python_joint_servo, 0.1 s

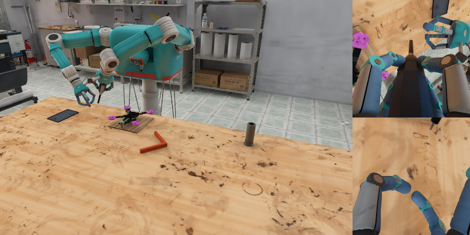R joints 67 67 -88 114 -83 30 -90, 417 -166 74, 11 61 -79, 77 -55 -31, 6, tips 0 -10 111, 96 0 109, 0 10 111, -96 0 109. L joints 108 30 -112 74 -18 55 -28, 471 -20 209, -27 -52 -81, 55 -77 32, 27, tips 0 20 122, 20 0 122, 0 -20 122, -20 0 122. Torso joints 424. Base. Camera 1450 790 635, -83 -34 -44, -38 93 0
right.servo_j([1.167, 1.171, -1.536, 1.981, -1.456, 0.520, -1.576])
right.gripper.move(0.006)
right.move_thumb(0.000, -0.010, 0.111)
right.move_index(0.096, 0.000, 0.109)
right.move_middle(0.000, 0.010, 0.111)
right.move_ring(-0.096, 0.000, 0.109)
left.servo_j([1.892, 0.520, -1.946, 1.285, -0.311, 0.953, -0.495])
left.gripper.move(0.027)
left.move_thumb(0.000, 0.020, 0.122)
left.move_index(0.020, 0.000, 0.122)
left.move_middle(0.000, -0.020, 0.122)
left.move_ring(-0.020, 0.000, 0.122)
torso.move(0.424)
base.move(0.000, 0.000, 0.000)

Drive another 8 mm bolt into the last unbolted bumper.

right.servo_j([1.199, 1.181, -1.558, 1.980, -1.462, 0.550, -1.260])
right.move_index(0.096, 0.000, 0.108)
right.move_ring(-0.097, 0.000, 0.109)
left.servo_j([2.041, 0.553, -2.013, 1.524, -0.445, 0.841, -0.478])
left.gripper.move(0.012)
left.move_thumb(0.000, -0.004, 0.108)
left.move_index(-0.015, -0.003, 0.097)
left.move_middle(0.000, 0.017, 0.094)
left.move_ring(0.015, -0.003, 0.096)
